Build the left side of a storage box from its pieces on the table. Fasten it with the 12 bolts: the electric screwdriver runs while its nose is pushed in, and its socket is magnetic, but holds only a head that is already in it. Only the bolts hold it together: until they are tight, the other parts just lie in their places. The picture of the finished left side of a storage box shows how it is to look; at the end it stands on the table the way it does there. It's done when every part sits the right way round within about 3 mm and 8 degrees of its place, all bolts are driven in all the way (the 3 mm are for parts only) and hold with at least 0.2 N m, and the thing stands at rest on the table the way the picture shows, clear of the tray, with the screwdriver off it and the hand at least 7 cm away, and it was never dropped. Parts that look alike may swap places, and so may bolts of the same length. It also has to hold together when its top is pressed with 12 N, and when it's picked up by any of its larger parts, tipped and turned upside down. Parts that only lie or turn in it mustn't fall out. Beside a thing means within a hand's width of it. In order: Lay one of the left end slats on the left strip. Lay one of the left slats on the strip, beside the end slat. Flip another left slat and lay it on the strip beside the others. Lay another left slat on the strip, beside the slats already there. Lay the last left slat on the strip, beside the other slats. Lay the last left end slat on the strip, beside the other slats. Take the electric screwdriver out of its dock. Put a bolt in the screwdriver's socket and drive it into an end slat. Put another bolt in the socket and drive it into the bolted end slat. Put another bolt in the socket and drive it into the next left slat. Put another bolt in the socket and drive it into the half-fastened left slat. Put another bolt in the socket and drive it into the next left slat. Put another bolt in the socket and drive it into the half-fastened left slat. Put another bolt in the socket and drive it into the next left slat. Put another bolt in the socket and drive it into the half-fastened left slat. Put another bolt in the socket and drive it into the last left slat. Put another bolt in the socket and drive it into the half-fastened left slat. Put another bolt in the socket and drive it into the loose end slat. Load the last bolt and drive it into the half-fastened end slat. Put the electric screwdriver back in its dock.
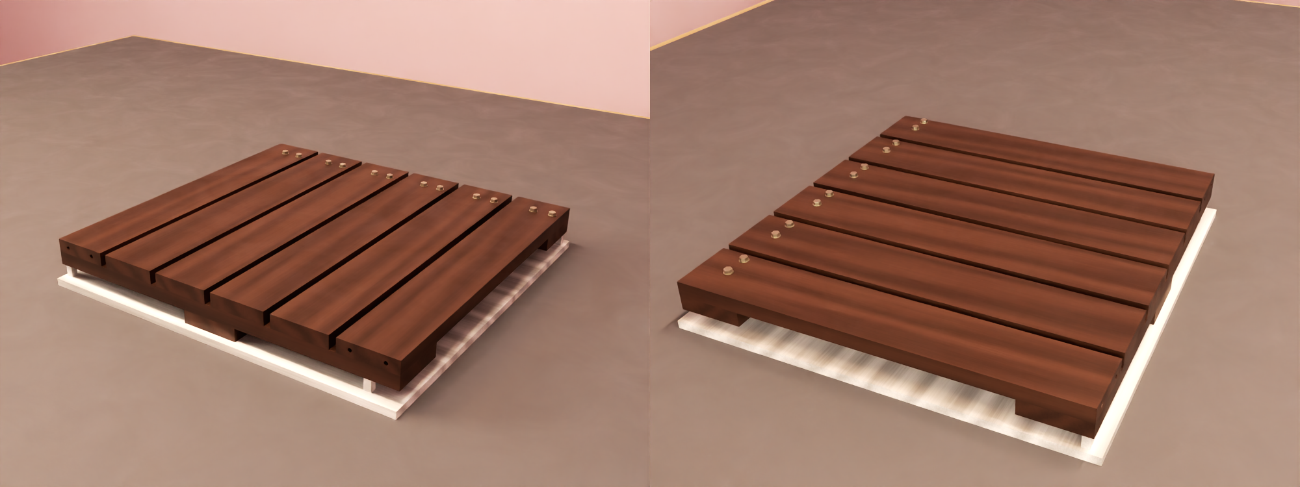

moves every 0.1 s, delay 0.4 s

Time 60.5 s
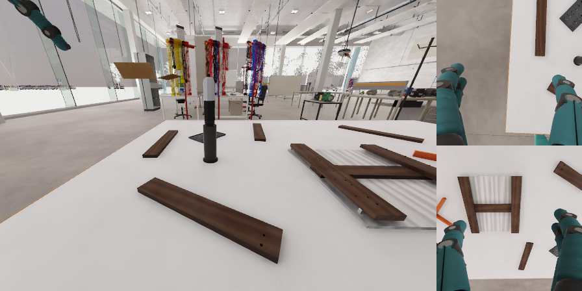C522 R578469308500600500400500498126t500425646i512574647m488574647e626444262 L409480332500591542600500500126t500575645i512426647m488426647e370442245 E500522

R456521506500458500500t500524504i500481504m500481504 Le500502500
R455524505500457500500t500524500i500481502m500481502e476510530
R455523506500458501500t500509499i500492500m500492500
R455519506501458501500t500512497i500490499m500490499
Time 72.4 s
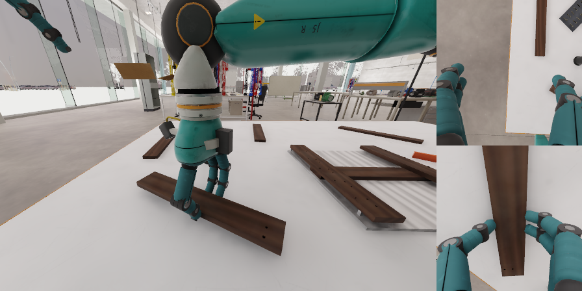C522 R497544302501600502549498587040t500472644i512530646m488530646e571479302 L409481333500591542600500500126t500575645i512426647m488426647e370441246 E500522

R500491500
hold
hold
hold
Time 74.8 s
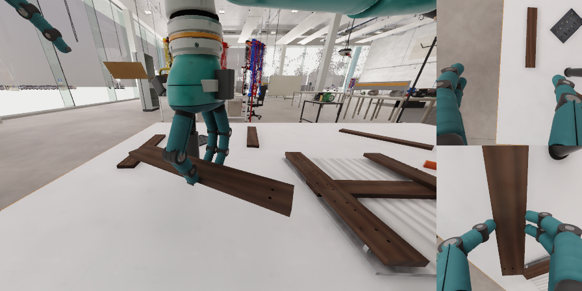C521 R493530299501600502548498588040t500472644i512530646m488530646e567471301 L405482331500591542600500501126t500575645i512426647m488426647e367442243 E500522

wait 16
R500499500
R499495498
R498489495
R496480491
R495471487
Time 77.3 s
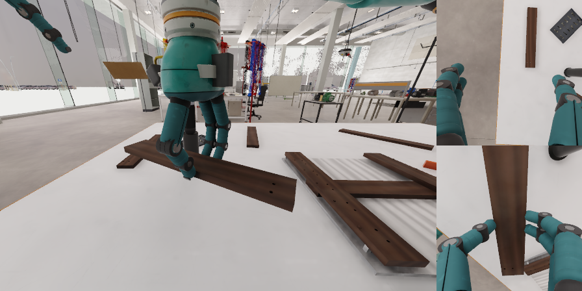C521 R492525297501600502548498588040t500472644i512530646m488530646e566469302 L405482331500591542600500501126t500575645i512426647m488426647e367442244 E500522

R493456479e487469496
R494456480e491458492
R498461486500504500500
R505469494499508500500
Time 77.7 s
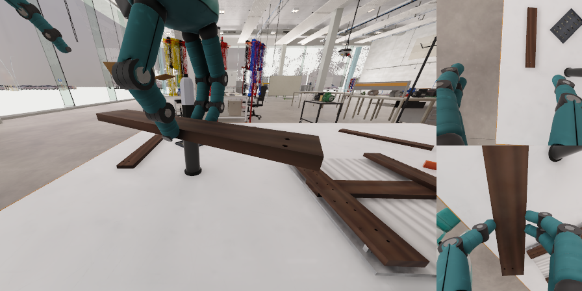C521 R490507289501600502548498588040t500472644i512530646m488530646e562458302 L405482331500591542600500501126t500575645i512426647m488426647e367442244 E500522

R516479507499514500500
R525487518500519500500e528490495
R531493526500523500500
R534497530500526500500
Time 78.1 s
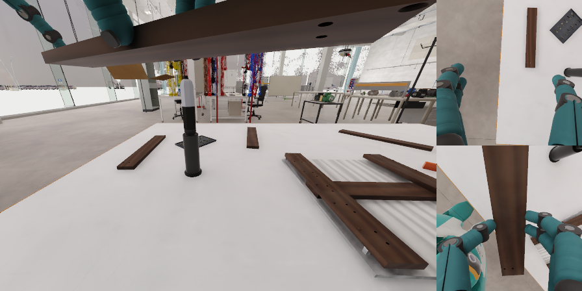C521 R488490281501600503550497586040t500472644i512530646m488530646e558444299 L405483331500591542600500501126t500575645i512426647m488426647e367442243 E500522

R535499533500527500500
R535501534500527500500
R535501533500527500500
R536500533500527500500t500529489
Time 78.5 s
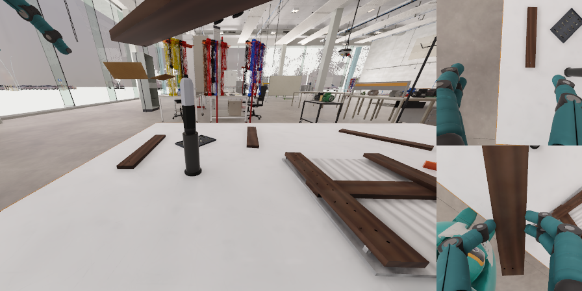C521 R497483288501600501571498570040t500472644i512530646m488530646e569439297 L405483331500591542600500501126t500575645i512426647m488426647e367442243 E500522

R536501532500527500500
R536501533500527500500
R537499532500528500500
R538498530500529500500e520498488
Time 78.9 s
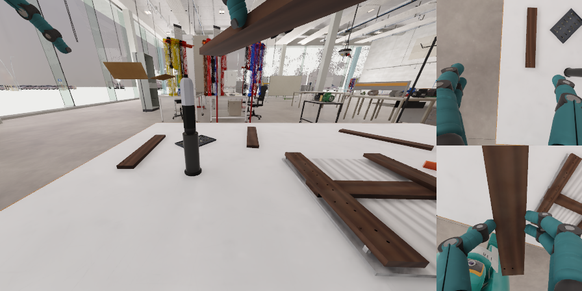C521 R512483302501600501593499536040t500472644i512530646m488530646e584441293 L405482331500591542600500501126t500575645i512426647m488426647e367442243 E500522

R539499525500533500500
R541500520500537500500
R543502513500541499500
R544500508500545499500
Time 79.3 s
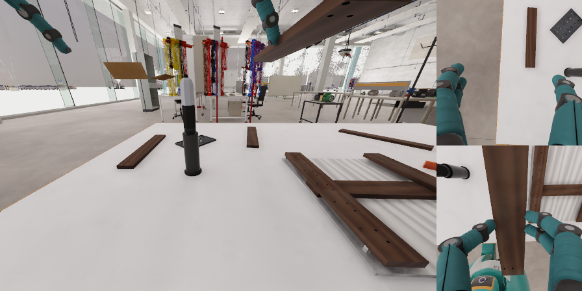C521 R528483316501600500600499495040t500472644i512530646m488530646e595443289 L405483331500591542600500501126t500575645i512426647m488426647e367442243 E500522

R545499505500548499500
R547499505500548499500
R545503506500544499500e518498480
R541508508499540500500 Le500503501
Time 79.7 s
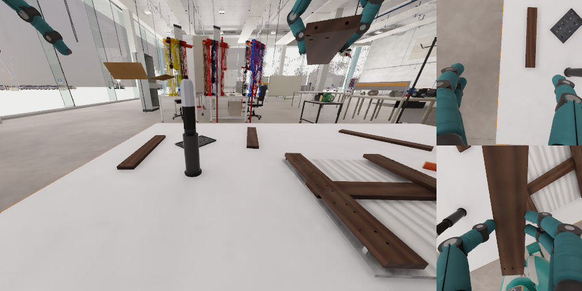C521 R546483325500600499582499443040t500472644i512530646m488530646e605443283 L405483331500591542600500501126t500575645i512426647m488426647e367442243 E500522

R532517510499530500500e511506491
R524523514501520499500
R517539517500510499500
R510541520500503500500
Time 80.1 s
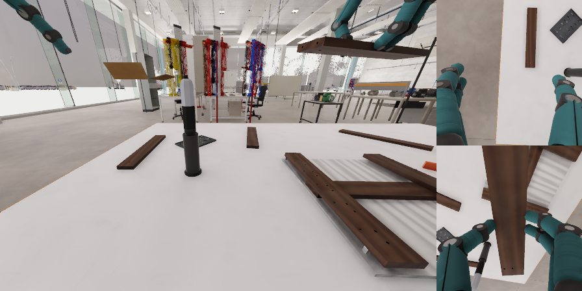C521 R566484328501600499526499403040t500472644i512530646m488530646e614442274 L405483331500591542600500501126t500575645i512426647m488426647e367443244 E500522

R507542521
R506543520
R506544520
R506542520
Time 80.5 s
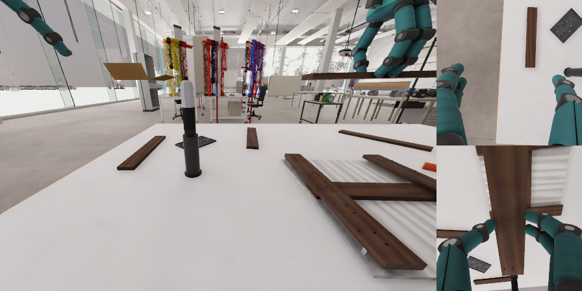C521 R578495333500600498493498400040t500472644i512530646m488530646e617447272 L405484331500591542600500501126t500575645i512426647m488426647e367443243 E500522

R506538518
R505532514
R504524509
R502515506
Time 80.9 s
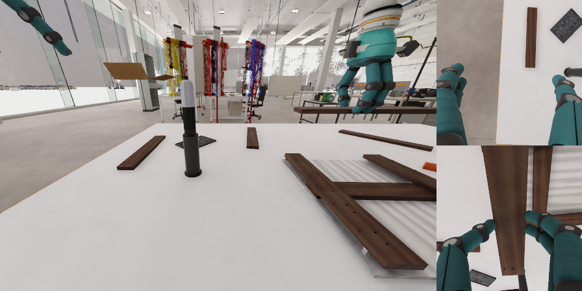C521 R581514342500600498493498400040t500472644i512530646m488530646e615455277 L405483331500591542600500501126t500575645i512426647m488426647e367443243 E500522

R500506503
R500502501
hold
hold
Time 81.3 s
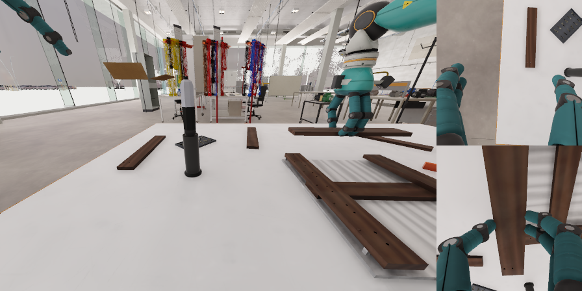C521 R583528348500600498493498400040t500472644i512530646m488530646e611462281 L405483331500591542600500501126t500575645i512426647m488426647e367442243 E500522

hold
hold
hold
hold
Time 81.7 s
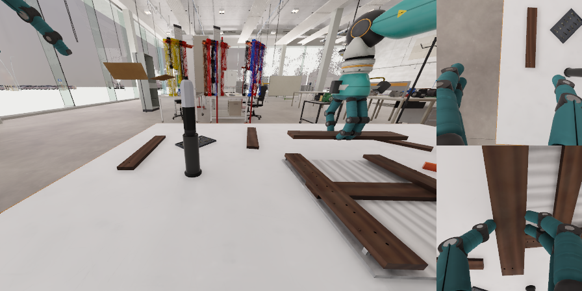C521 R583530349500600498493498400040t500472644i512530646m488530646e611463282 L405483331500591542600500501126t500575645i512426647m488426647e367442243 E500522

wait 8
R500502500
R500505500
R501511501
R501517502
R501520501500501500500
R501520500
R501518500
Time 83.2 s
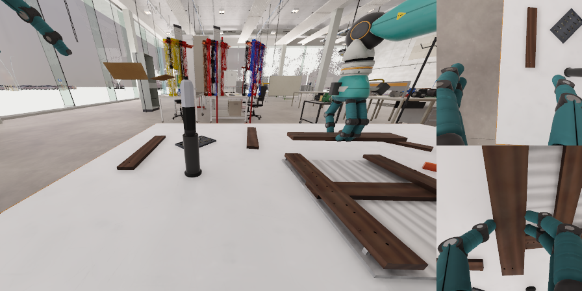C521 R583532349500600498493498400040t500472644i512530646m488530646e611463282 L405483331500591542600500501126t500575645i512426647m488426647e367443243 E500522

R500514500
R500511500
R500507500
R500505500
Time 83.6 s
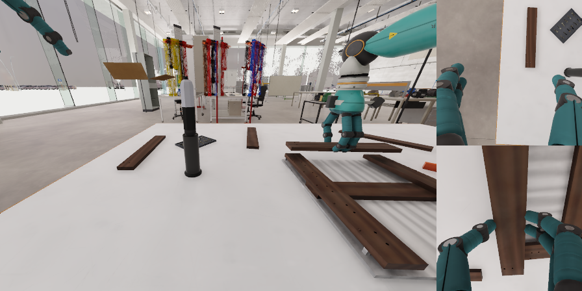C521 R583540350500600498492498400040t500472644i512530646m488530646e610467283 L405483331500591542600500501126t500575645i512426647m488426647e367442243 E500522

R500503500
R500502500
R500501500
R500501500
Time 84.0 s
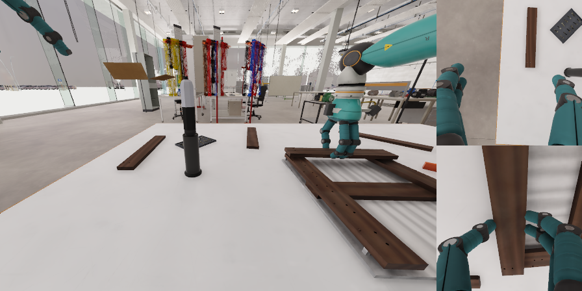C521 R583545350500600498492498400040t500472644i512530646m488530646e610470283 L405483331500591542600500501126t500575645i512426647m488426647e367442243 E500522

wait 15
R501501500
hold
Rm500474491
hold
R500501501
hold
R500500500
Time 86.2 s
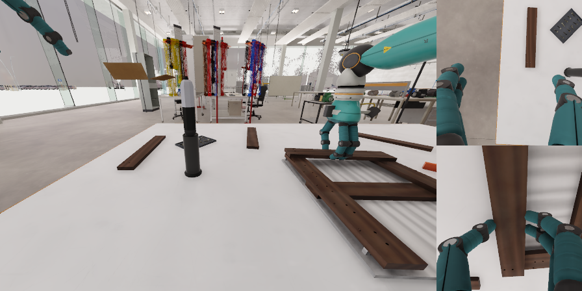C521 R583546350500600498492498400040t500472644i512529646m488529646e609470283 L405483331500591542600500501126t500575645i512426647m488426647e367443243 E500522

hold
Rm500475492
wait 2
Rt500527490i500477494m500476492
Rt500525492i500479495m500478494
Rt500512497i500490498m500489498
Rt500500499i500500499m500500501
Rt500499500i500502500m500502500
Rt500501500i500499500m500500499
Rt500500499i500501500m500500499
Rt500499500i500501500m500501500
Ri500502500
Rt500499500i500501500m500501500
hold
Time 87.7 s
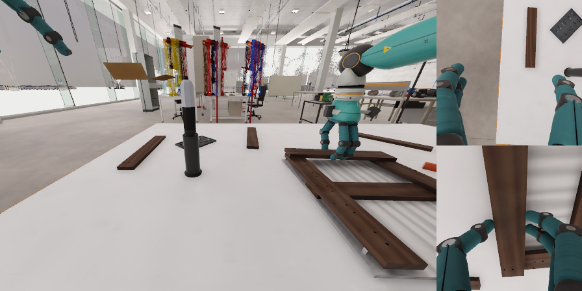C521 R583546350500600498492498400046t500469644i512532646m488532646e609470283 L405483331500591542600500501126t500575645i512426647m488426647e367443243 E500522

hold
Rt500498501
hold
Rt500498501
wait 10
Rt500499500i500501500m500501500
R501501499
R500502498500499500500
R500502497500498500500
R499501495500498500500
R499501495500498500500
R499500495500498500500
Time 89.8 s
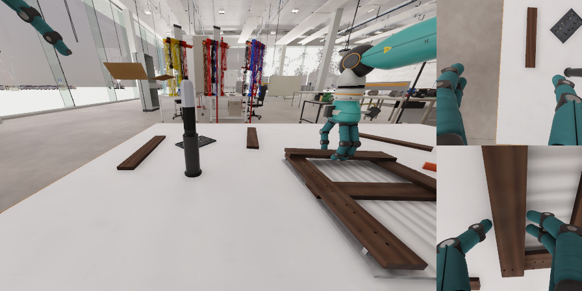C521 R584546350500600498492498400051t500465645i512533646m488533646e609470283 L405483331500591542600500501126t500575645i512426647m488426647e367443243 E500522

R499500496500498500500
R499500497
R500498499
R500496501
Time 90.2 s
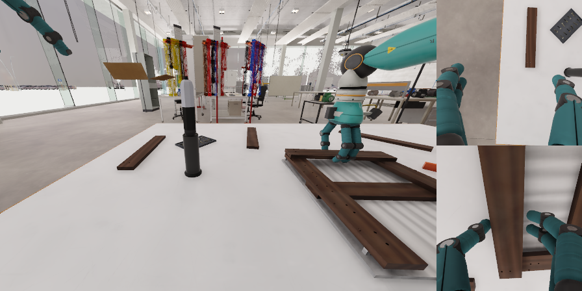C521 R583546348500600498495498400052t500465645i512533646m488533646e611470282 L405483331500591542600500501126t500575645i512426647m488426647e367443243 E500522

R500492502
R500488502
R500488502
R499491501
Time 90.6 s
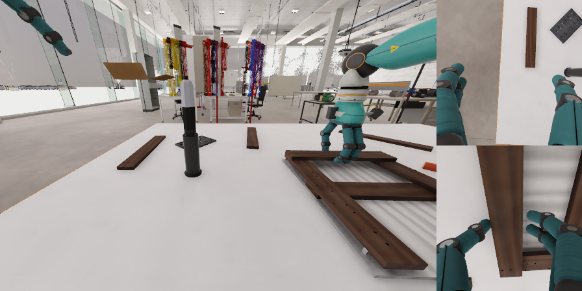C521 R583546347500600498496498400052t500464645i512533646m488533646e612470281 L405483331500591542600500501126t500575645i512426647m488426647e367443243 E500522

R500495500
R500498500
hold
hold
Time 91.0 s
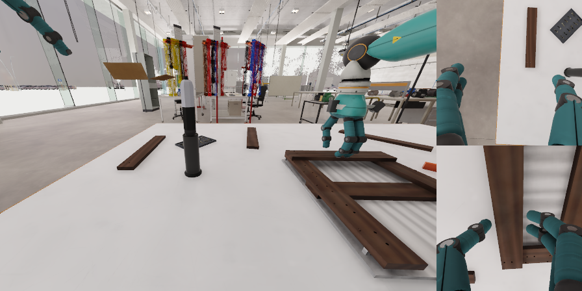C521 R583542348500600498496498400052t500465645i512533646m488533646e612468281 L405483331500591542600500501126t500575645i512426647m488426647e367442243 E500522

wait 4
R500497500
R500494500t500499500i500502500m500502500
R502488500
R505482500t500498500i500502500
R512477500500499500500t500496500i500504500m500504500
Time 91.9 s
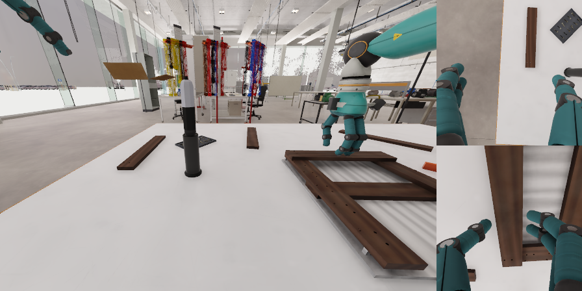C521 R583541348500600498496498400052t500465645i512533646m488533646e612468281 L405483331500591542600500501126t500575645i512426647m488426647e367443243 E500522

R518473500t500498500i500502500m500502500
R524471500501500500500t500493500i500508500m500508500
R528471500t500498500i500502500m500502500
R527474499t500492500i500509500m500509500
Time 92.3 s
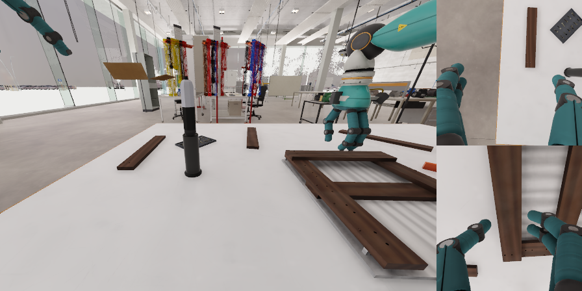C521 R584536348500600498496498400054t500464645i512535646m488535646e612465281 L405483331500591542600500501126t500575645i512426647m488426647e367442243 E500522

R524477499t500499500i500502500m500502500
R518482500t500493500i500507500m500507500
R512488500
R506495500
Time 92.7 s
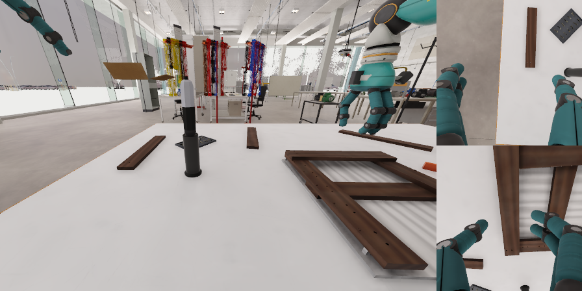C521 R594523348500600499497499400065t500458645i512540646m488540646e616460277 L405483331500591542600500501126t500575645i512426647m488426647e367443243 E500522

hold
R501500500
hold
R500500500501499500500
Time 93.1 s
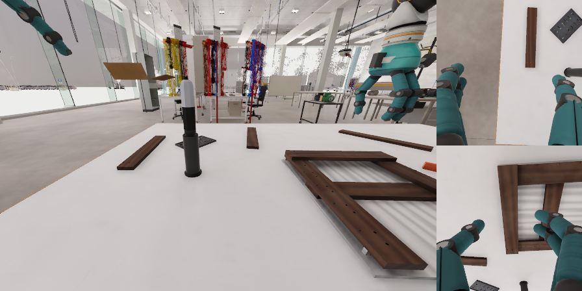C521 R602516348500600499497499400077t500453645i512546646m488546646e617457275 L405483331500591542600500501126t500575645i512426647m488426647e367443243 E500522

hold
R500500500500500500500
hold
hold
hold
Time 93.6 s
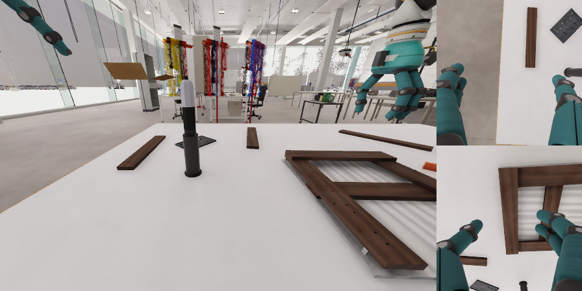C521 R602515348500600500498500400080t500451645i512548646m488548646e617457275 L405483331500591542600500501126t500575645i512426647m488426647e367443243 E500522

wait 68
B503499495
B513494481
B525488464
B531484454
B530485457
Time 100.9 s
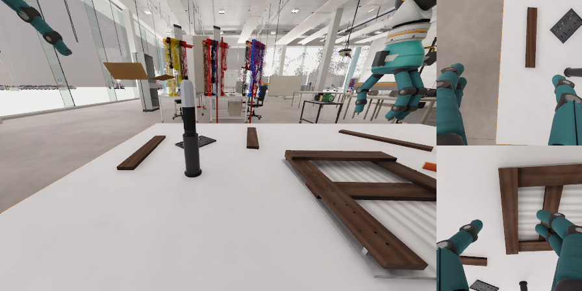C521 R602515348500600500498500400080t500451645i512548646m488548646e617457275 L405483331500591542600500501126t500575645i512426647m488426647e367443243 E500522

B520490471
hold
hold
hold
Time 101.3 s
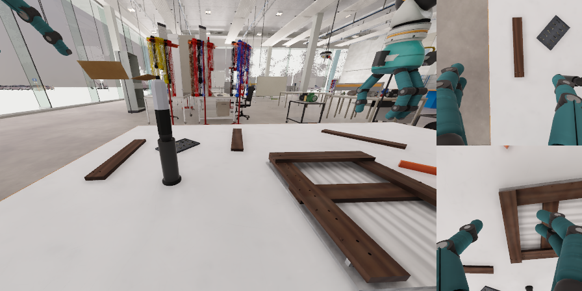C522 R608515347500600500494500400080t500451645i512548646m488548646e621457273 L410483337501591542600500497126t500575645i512426647m488426647e369442250 E500522

hold
hold
hold
hold
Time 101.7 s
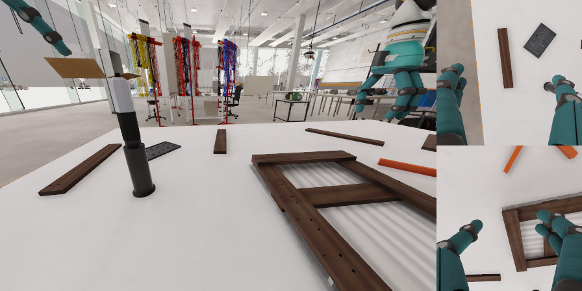C523 R605515350500600500499500400080t500451645i512548646m488548646e621458277 L408484331499591542600500502126t500575645i512426647m488426647e371443243 E500522

hold
hold
hold
hold
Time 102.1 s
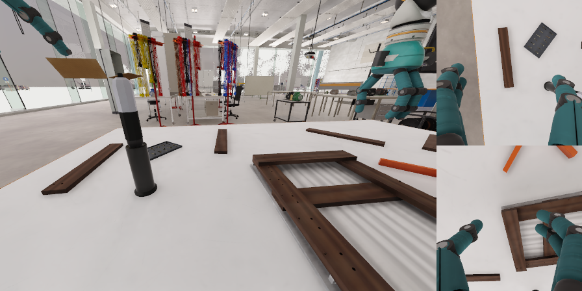C522 R606516351500600500499500400080t500451645i512548646m488548646e622458278 L409484332499591542600500502126t500575645i512426647m488426647e371443244 E500522

hold
hold
hold
hold
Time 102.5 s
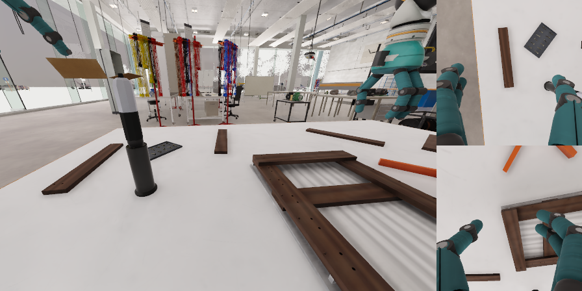C522 R606516351500600500499500400080t500451645i512548646m488548646e622458278 L409484332499591542600500502126t500575645i512426647m488426647e371443244 E500522

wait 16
L500502499499496498500t500499500i500501500m500501500
L501506497499491496500t500497500i500503500m500503500
L501511494498481492500t500496501i500503501m500503501
L502516491496472489500t500488504i500509503m500509503
L502522489495464486500t500478505i500517504m500517504
L502525488494458484500t500471504i500523504m500523504
L502526487494455483500t500476501i500519502m500519502
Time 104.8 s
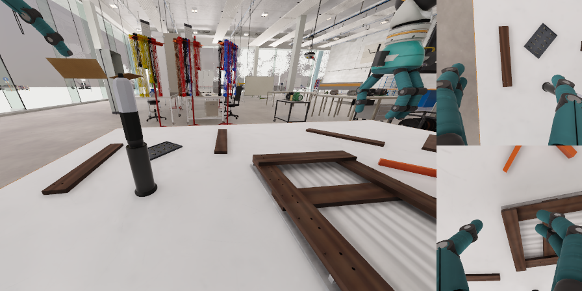C522 R606516351500600500499500400080t500451645i512548646m488548646e622458278 L409485331499591541600497508126t500574646i512427647m488427647e371443244 E500522

L502527487494454484500t500481498i500516500m500516500
L502527486494453486500i500509499m500509499
L502527486494453487500t500489496i500511498m500511498
L503526486494453488500t500494496i500507497m500507497
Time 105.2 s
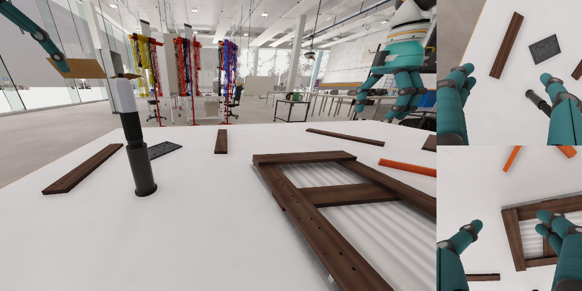C522 R606516351500600500499500400080t500451645i512548646m488548646e622458278 L410494327498594534580481557092t500552651i512444651m488444651e371444243 E500522

L502526487494452489500t500509497i500500496m500500496e500501502
L502526487494452490500t500520498i500488497m500488497
L502525487494452491500t500507500i500501499m500501499
L502527486494452492500t500503500i500498500m500498500
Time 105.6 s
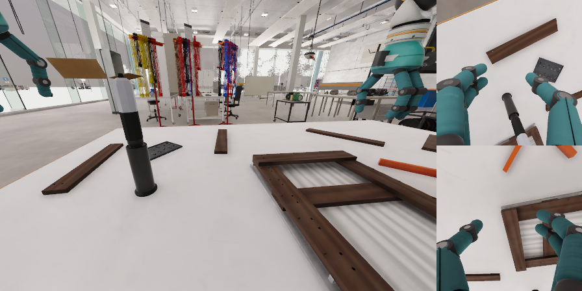C522 R606516351500600500499500400080t500451645i512548646m488548646e622458278 L411506320499597525520475595056t500533648i512460650m488460650e370446243 E500522

L503526487494452493500t500502500i500498500m500498500
L503527487494451495500
L501527486494452496500t500501500i500499500m500499500
L501524487494456497500t500499500e501503505
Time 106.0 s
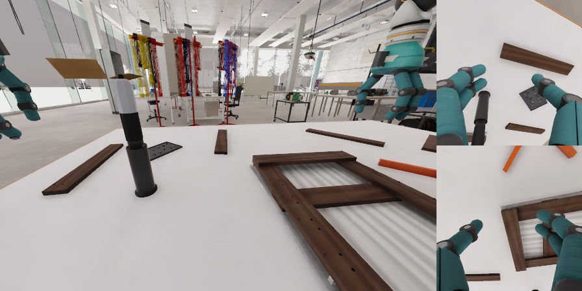C522 R606516351500600500499500400080t500451645i512548646m488548646e622458278 L412518314499599516449486585069t500544646i512458647m488458647e370448245 E500522

L502521489495461498500t500498500i500502500m500502500
L502515493497471499500t500497500i500502500m500502500
L501510494497481499500t500491499i500506499m500506499
L501504497499490499500t500487498i500510499m500510499
